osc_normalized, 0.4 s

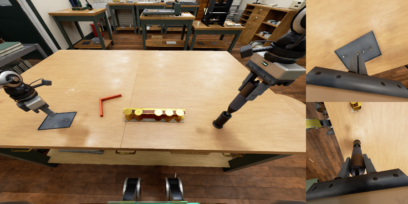R 383 -332 223, 0 0 -100, 100 0 0, 37. L 415 502 51, 1 -4 -100, -57 -82 3, 2. Base. Head 0 48. Camera 119 -1 467, 67 0 -74, 0 -100 0

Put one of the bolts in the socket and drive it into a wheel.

[-0.001, 0.059, 0.378, 0.001, -0.002, 0.007, 0.51, -0.060, -0.429, 0.159, -0.521, -0.103, -0.327, 1.00, 0.000, 0.000, 0.000, 0.000, 0.000]
